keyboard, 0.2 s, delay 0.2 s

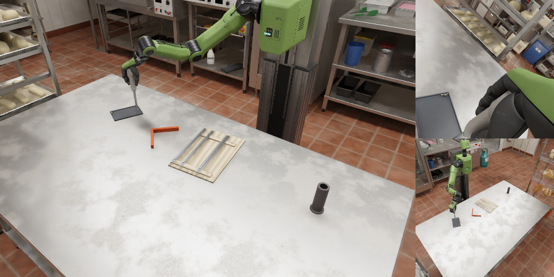R -376 684 1402, 0 100 3, -92 -1 38, 21, tips 16 21 124, 24 57 125, 6 58 125, -11 43 57. Base. Camera 845, 0 59 81, 100 0 0

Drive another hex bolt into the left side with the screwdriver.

> a1 f2 s2 q1 x15
